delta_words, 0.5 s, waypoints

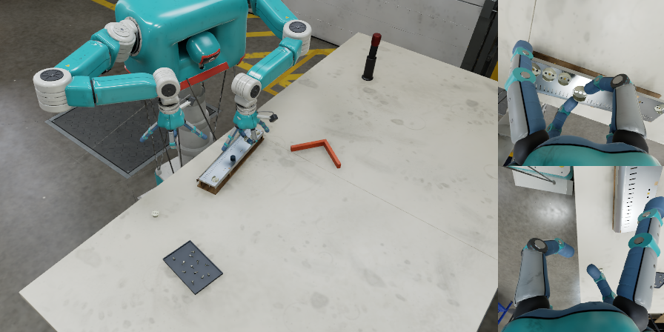R -229 951 1082, 0 100 0, 8 0 -100, 30, tips 0 -22 111, 95 0 110, 0 22 111, -96 0 108. L -4 1020 1167, 1 100 1, 56 0 -83, 18, tips 0 16 111, 83 0 118, 0 -16 110, -89 0 115. Base. Camera 1091, 0 70 71, 100 0 0

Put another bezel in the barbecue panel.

R right 0 close 1t500500500i501500499m500500500r500500500 L left 21 down 10 near 17 tipnear 1 ccw 1 close 15t500498499i500500500m500504498r500500500 B500500500
